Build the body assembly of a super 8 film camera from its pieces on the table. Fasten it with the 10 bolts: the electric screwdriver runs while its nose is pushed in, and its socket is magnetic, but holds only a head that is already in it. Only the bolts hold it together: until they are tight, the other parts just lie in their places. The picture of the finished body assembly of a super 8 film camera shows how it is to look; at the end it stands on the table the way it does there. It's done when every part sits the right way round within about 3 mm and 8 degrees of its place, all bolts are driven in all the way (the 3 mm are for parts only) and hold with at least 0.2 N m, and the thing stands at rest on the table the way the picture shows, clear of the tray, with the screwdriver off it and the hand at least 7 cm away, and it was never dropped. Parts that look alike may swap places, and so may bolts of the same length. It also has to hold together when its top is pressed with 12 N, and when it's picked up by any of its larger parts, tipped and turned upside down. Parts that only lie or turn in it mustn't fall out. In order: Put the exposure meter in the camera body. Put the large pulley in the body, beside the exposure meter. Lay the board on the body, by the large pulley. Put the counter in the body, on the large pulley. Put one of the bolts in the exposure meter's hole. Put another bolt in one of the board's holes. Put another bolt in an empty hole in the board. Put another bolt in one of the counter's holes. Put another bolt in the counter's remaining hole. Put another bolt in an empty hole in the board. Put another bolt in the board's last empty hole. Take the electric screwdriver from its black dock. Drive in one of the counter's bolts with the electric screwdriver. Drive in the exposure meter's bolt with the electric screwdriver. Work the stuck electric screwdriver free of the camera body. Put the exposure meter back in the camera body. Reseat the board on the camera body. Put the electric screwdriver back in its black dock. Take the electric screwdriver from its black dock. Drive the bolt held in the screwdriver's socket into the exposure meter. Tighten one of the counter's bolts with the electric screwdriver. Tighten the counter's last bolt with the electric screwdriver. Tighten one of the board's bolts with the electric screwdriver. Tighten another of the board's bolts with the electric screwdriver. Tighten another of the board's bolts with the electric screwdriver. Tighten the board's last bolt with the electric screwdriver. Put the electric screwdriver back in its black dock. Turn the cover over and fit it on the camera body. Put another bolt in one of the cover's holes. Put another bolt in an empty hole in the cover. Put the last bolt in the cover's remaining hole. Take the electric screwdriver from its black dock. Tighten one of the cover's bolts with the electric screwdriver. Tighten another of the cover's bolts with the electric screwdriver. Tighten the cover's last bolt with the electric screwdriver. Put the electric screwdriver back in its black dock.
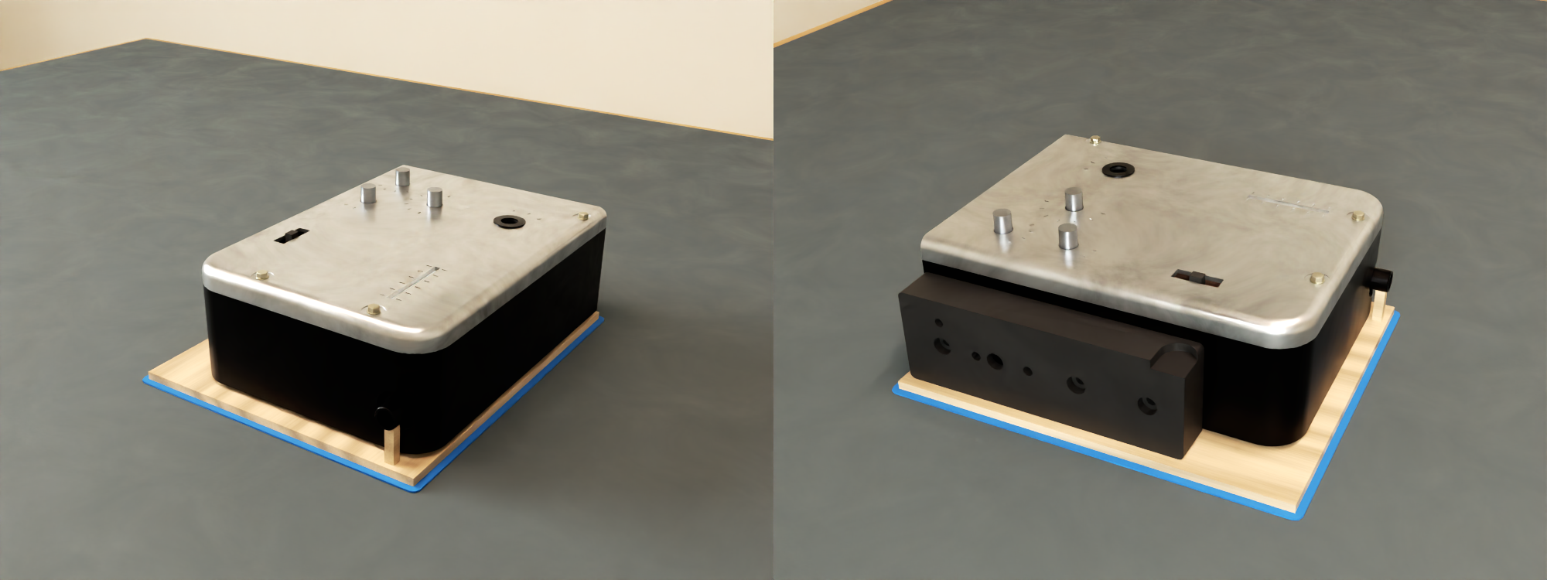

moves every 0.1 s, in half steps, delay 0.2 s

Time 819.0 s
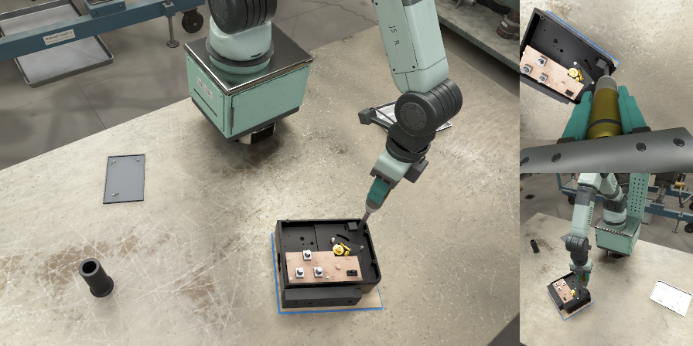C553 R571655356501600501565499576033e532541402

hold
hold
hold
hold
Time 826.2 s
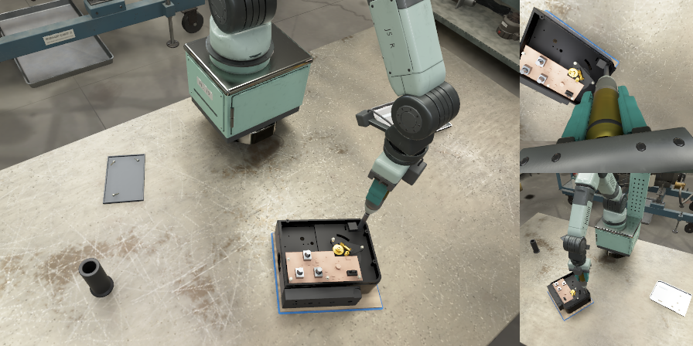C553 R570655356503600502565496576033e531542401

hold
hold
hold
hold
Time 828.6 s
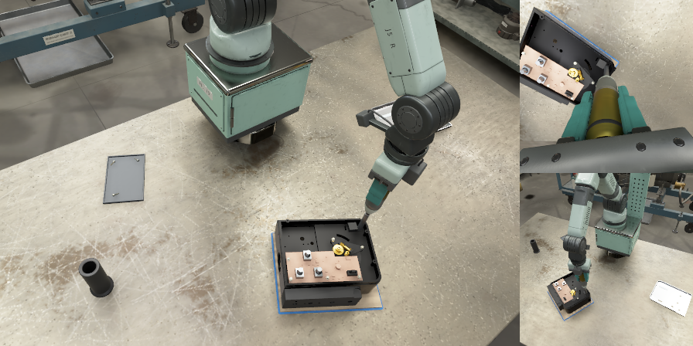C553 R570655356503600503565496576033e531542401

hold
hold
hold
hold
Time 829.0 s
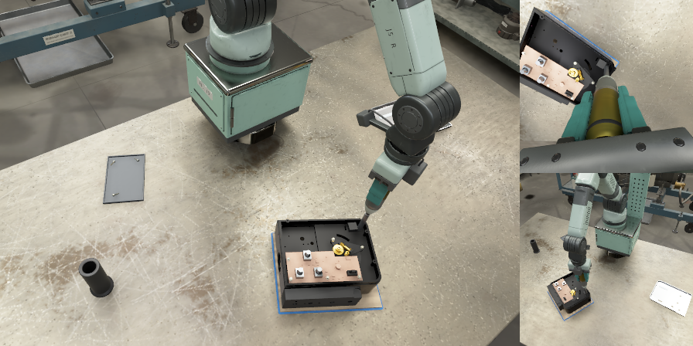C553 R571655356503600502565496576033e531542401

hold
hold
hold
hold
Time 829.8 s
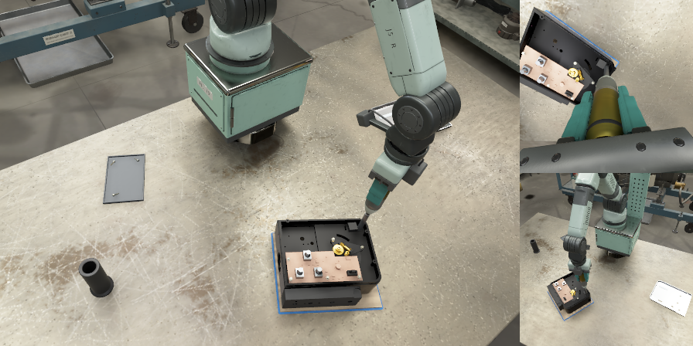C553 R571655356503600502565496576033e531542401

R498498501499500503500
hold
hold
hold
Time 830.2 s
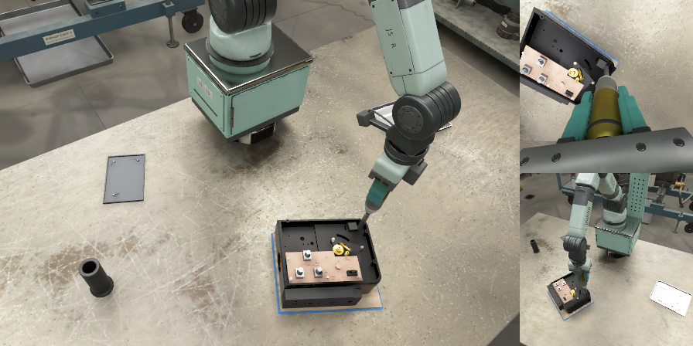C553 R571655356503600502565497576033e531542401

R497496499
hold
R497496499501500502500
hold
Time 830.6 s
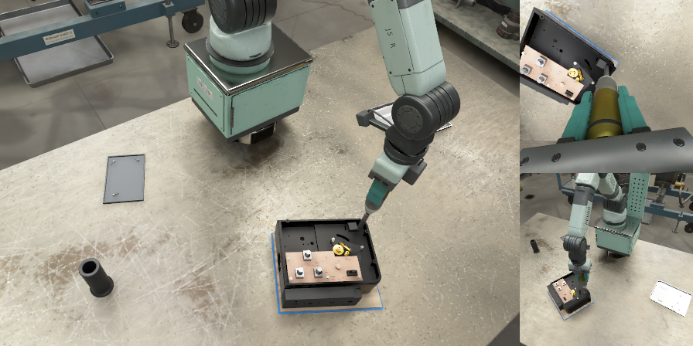C553 R570655356503600502565496576033e531542401

hold
hold
hold
hold
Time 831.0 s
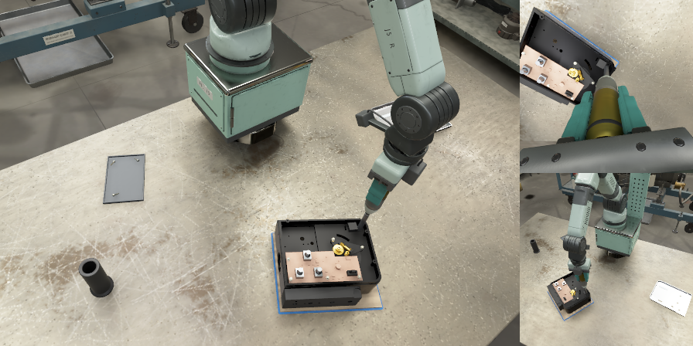C553 R570655356503600503565496576033e530542401

hold
hold
hold
hold
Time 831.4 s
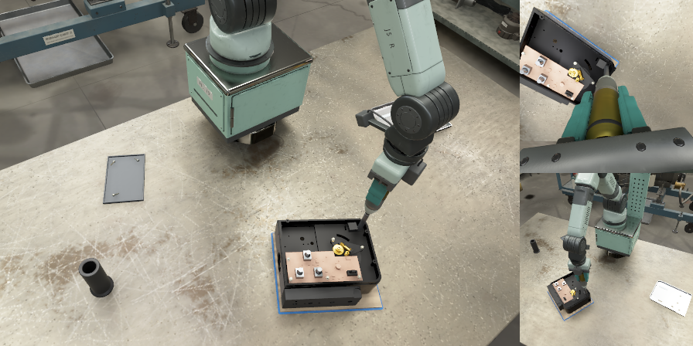C553 R570655356503600503565496576033e530542401

hold
hold
hold
hold
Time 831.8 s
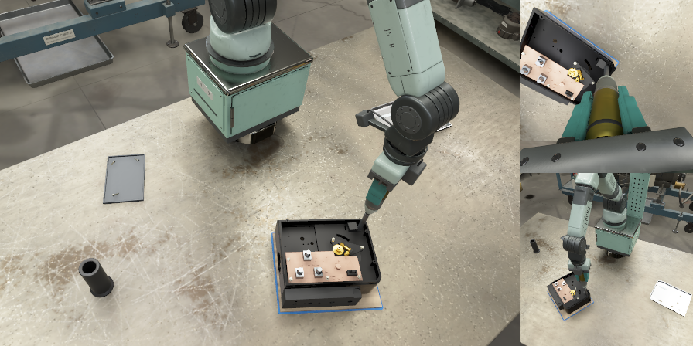C553 R570655356503600503565496576033e530542401

hold
hold
hold
hold
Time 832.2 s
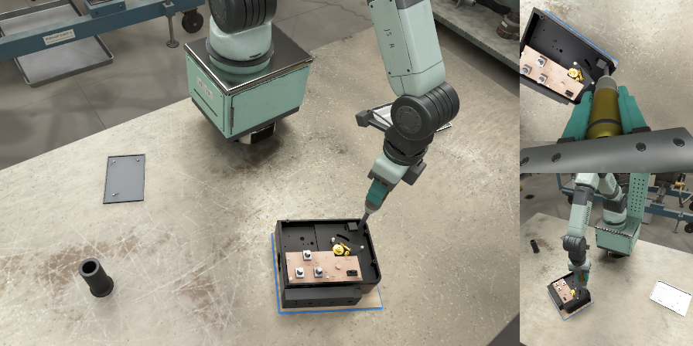C553 R570655356503600503565496576033e530542401

hold
hold
hold
hold
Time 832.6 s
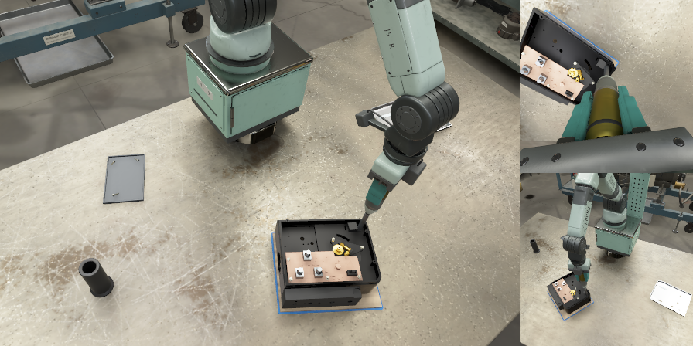C553 R570655356503600503565496576033e530542401

hold
hold
hold
hold
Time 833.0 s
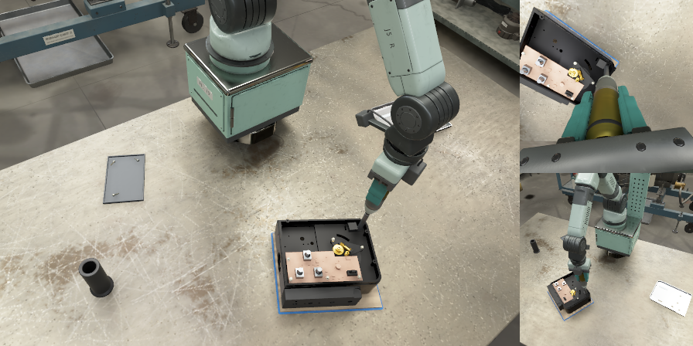C553 R570655356503600503565496576033e530542401

hold
hold
hold
hold
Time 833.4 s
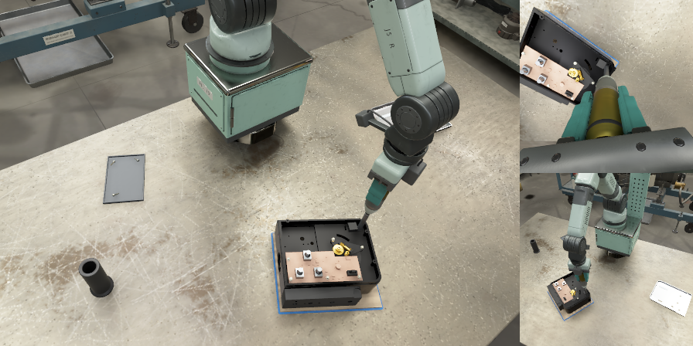C553 R570655356503600503565496576033e530542401

hold
hold
hold
hold
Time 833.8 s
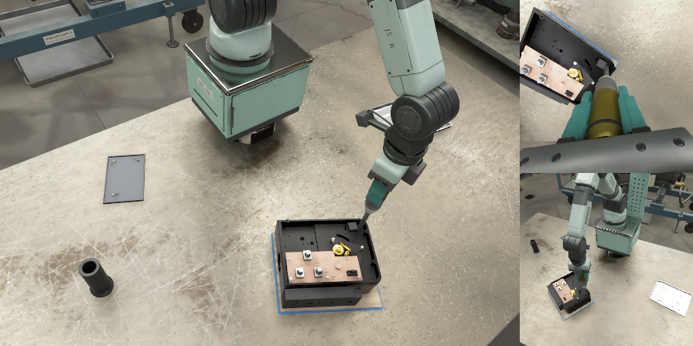C553 R570655356503600503565496576033e530542401

hold
hold
hold
hold
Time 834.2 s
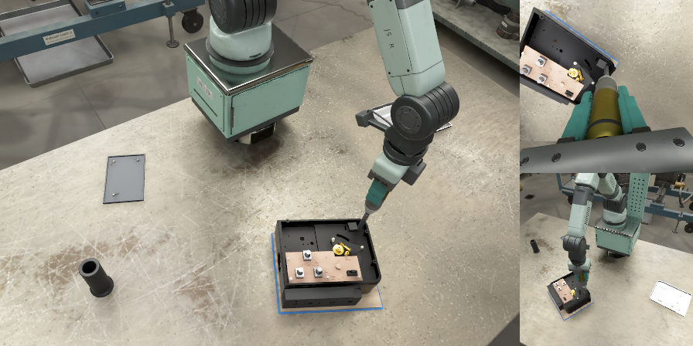C553 R570655356503600503565496576033e530542401

hold
hold
hold
hold
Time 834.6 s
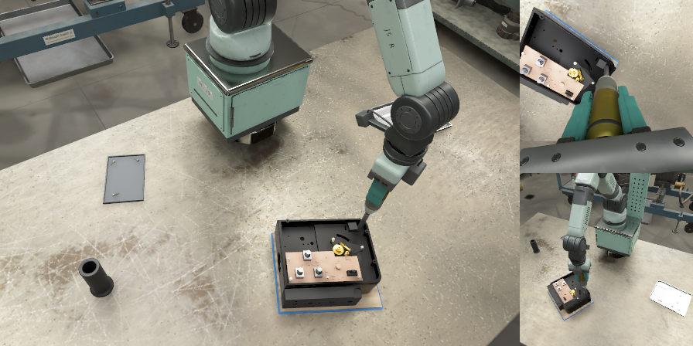C553 R570655356503600503565496576033e530542401

hold
hold
hold
hold
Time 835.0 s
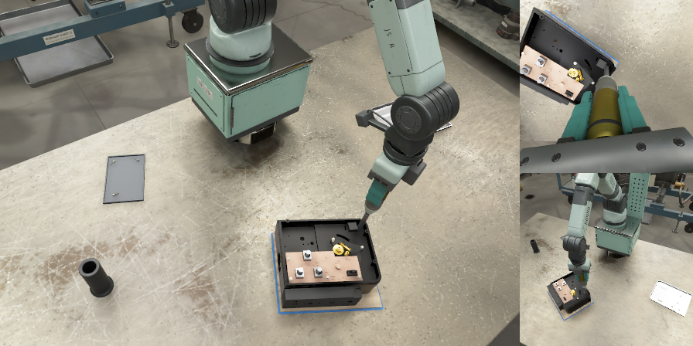C553 R570655356503600503565496576033e530542401

hold
hold
hold
hold
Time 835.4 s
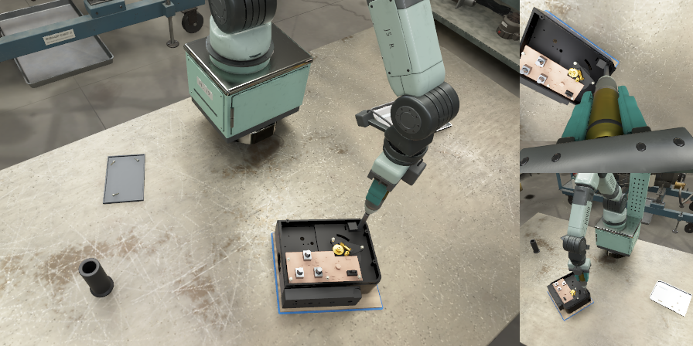C553 R570655356503600503565496576033e530542401

hold
hold
hold
hold
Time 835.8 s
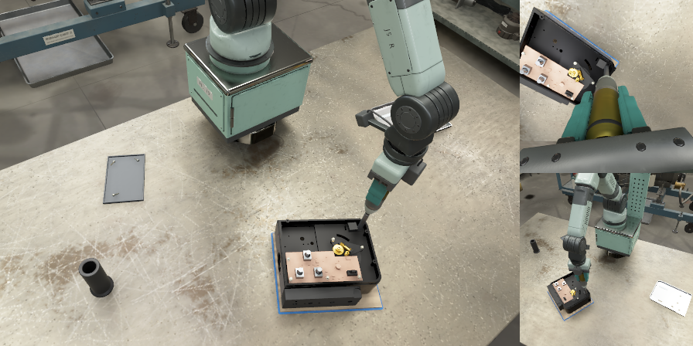C553 R570655356503600503565496576033e530542401

hold
hold
hold
hold
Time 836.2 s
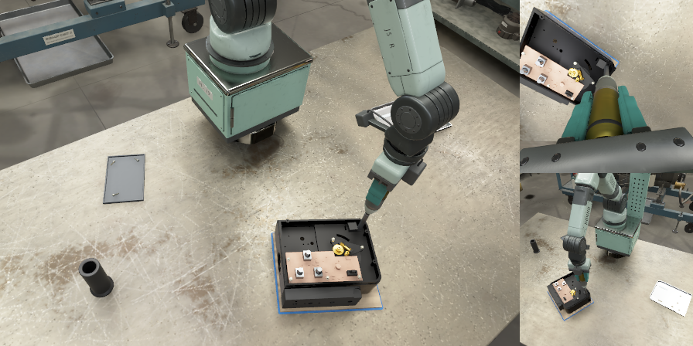C553 R570655356503600503565496576033e530542401

hold
hold
hold
hold
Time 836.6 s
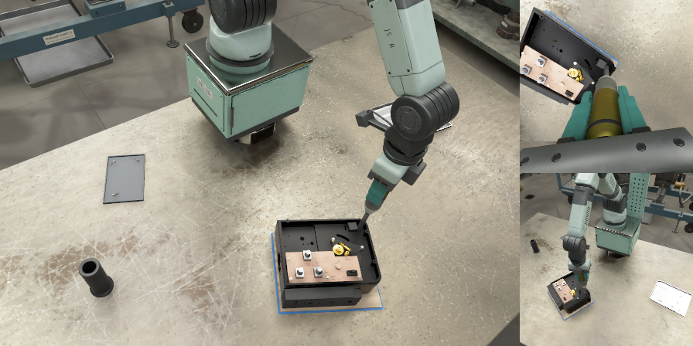C553 R570655356503600503565496576033e530542401

hold
hold
hold
hold
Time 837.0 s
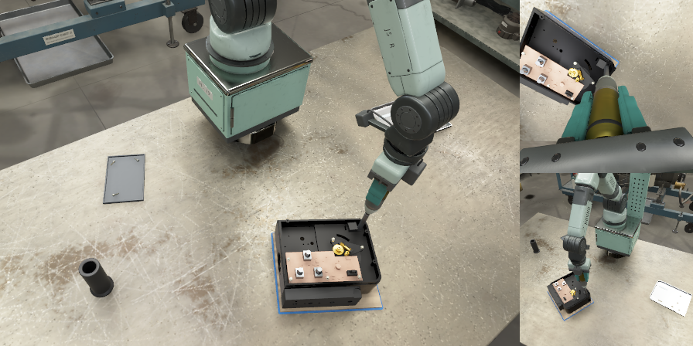C553 R570655356503600503565496576033e530542401

hold
hold
hold
hold
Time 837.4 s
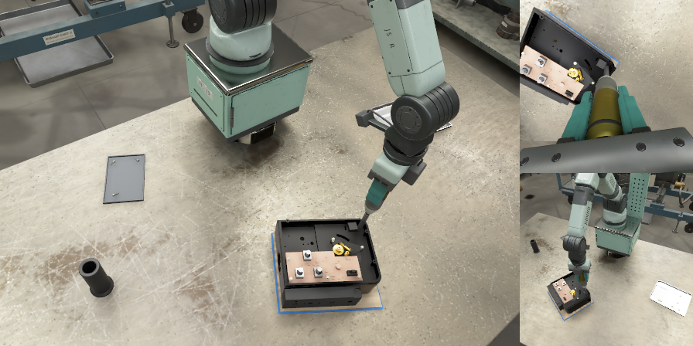C553 R570655356503600503565496576033e530542401

hold
hold
hold
hold
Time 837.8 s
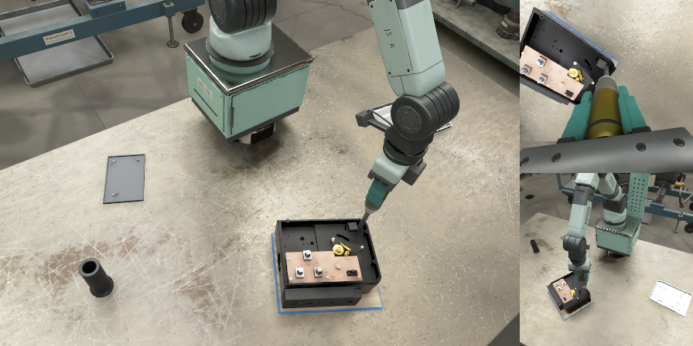C553 R570655356503600503565496576033e530542401

hold
hold
R497496499499496503500
R497498499499490503500
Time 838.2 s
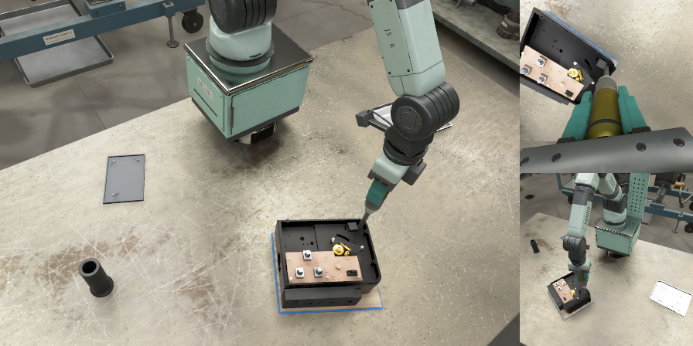C553 R570655356503600503565496576033e530542401

R497498499499484503500
R497498499499480503500
R497498499498476501500
R497498499498474501500
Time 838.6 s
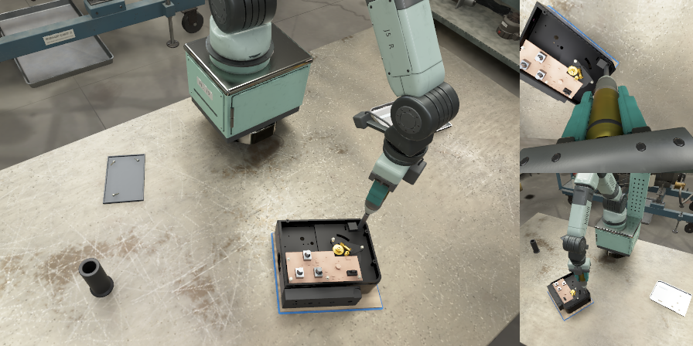C553 R570655356503600503558496581033e530542400

R499498498499472503500
R499498498499470503500
R497498499498472501500
R498498501498472501500
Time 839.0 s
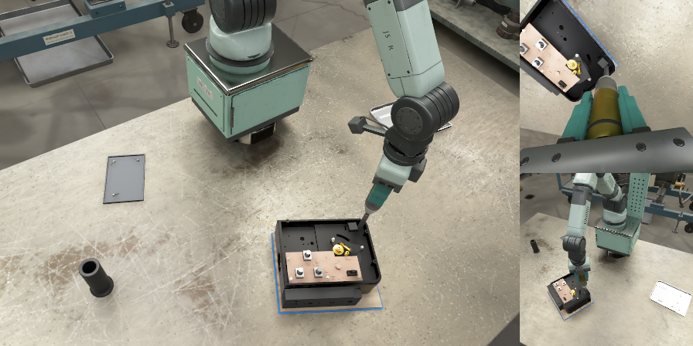C553 R570655355503600503541496591033e529542399

R497498499499474503500
R497498499499478503500
R497498499499484503500
hold
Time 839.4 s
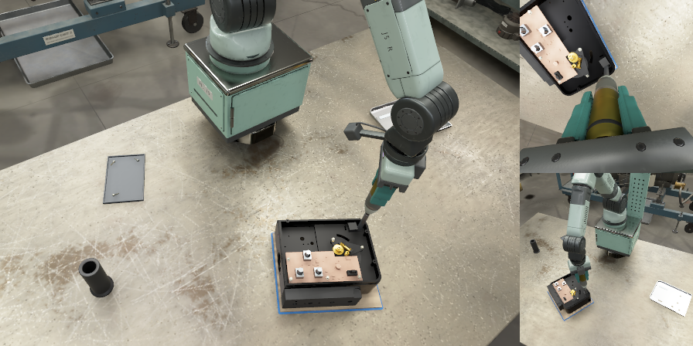C553 R570655356503600503523496597033e527542398

hold
hold
hold
hold
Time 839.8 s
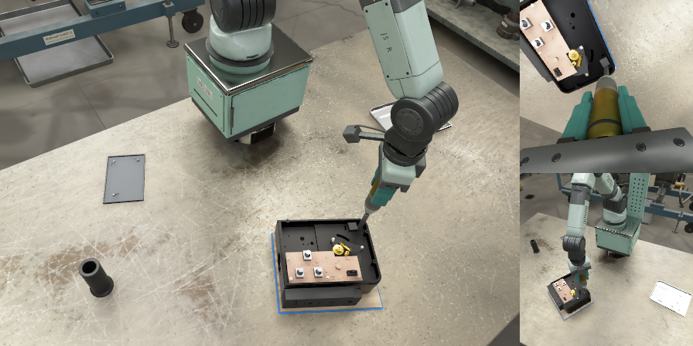C553 R570655356504600503518496598033e526542398

hold
hold
hold
hold
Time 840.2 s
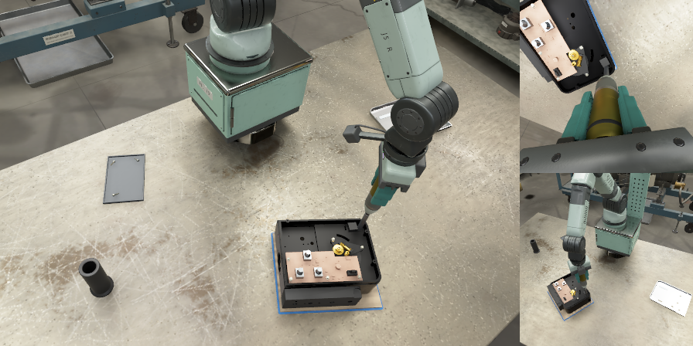C553 R570655356504600503518496598033e526542398

hold
hold
hold
hold
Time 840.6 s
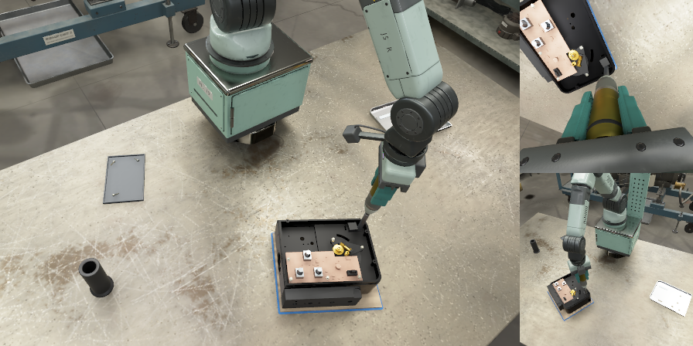C553 R570655356504600503518496598033e526542398

hold
hold
hold
hold
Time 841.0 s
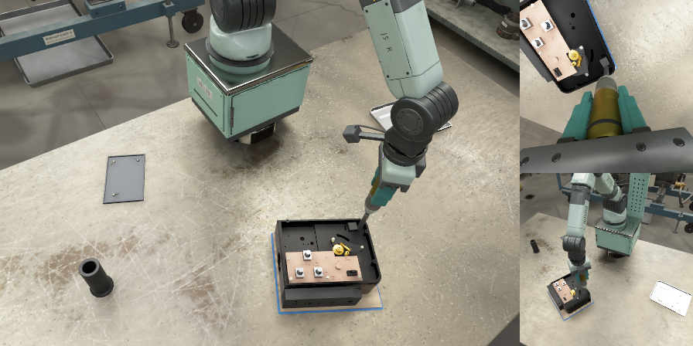C553 R570655356504600503518496598033e526542398

hold
hold
hold
hold
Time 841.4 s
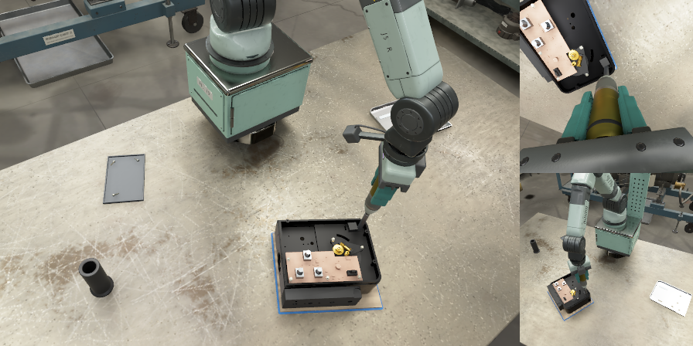C553 R570655356504600503518496598033e526542398

hold
hold
hold
hold
